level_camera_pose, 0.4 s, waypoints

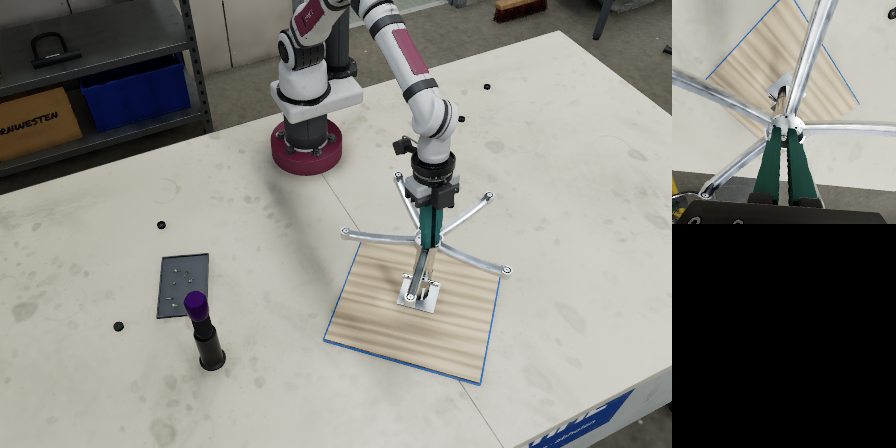R 164 831 693, 7 99 -14, 89 0 45, 7. Camera 1014, 0 75 66, 100 0 0
R541708423507599486589500545007

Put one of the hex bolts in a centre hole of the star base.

R541708424507599487589500546008
